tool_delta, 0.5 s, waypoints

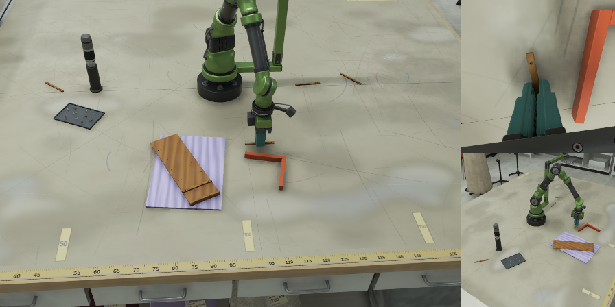R 122 1052 1184, 0 100 0, 9 0 -100, 7. Camera 1079, 2 68 73, 100 -2 0

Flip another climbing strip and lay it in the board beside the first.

R364577457500500471494
